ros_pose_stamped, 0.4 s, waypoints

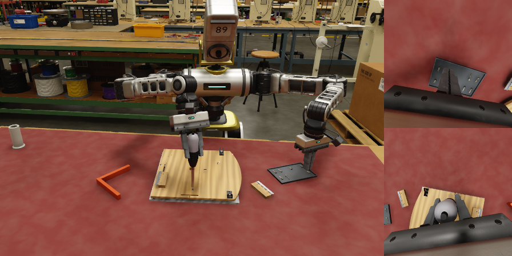R 585 -112 162, 41 13 -90, 31 -95 0, 33. L 474 294 46, 0 0 -100, 39 -92 0, 2. Base. Camera 1408 -137 628, -91 2 -42, 2 100 0
right_pose: {position: {x: 0.5849, y: -0.1121, z: 0.1622}, orientation: {x: -0.963, y: -0.155, z: -0.218, w: 0.034}}
right_gripper: {position: 0.0328}
left_pose: {position: {x: 0.4739, y: 0.2945, z: 0.0457}, orientation: {x: 0.980, y: 0.200, z: 0.000, w: 0.001}}
left_gripper: {position: 0.0015}
base: {forward: 0.0000, left: 0.0000, turn_left: 0.000}

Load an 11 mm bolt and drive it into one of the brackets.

right_pose: {position: {x: 0.5697, y: -0.0991, z: 0.1996}, orientation: {x: -0.964, y: -0.119, z: -0.227, w: 0.073}}
right_gripper: {position: 0.0235}
left_pose: {position: {x: 0.4715, y: 0.2632, z: 0.0756}, orientation: {x: 0.956, y: 0.286, z: -0.020, w: 0.068}}
left_gripper: {position: 0.0000}
base: {forward: -0.0006, left: 0.0000, turn_left: 0.000}
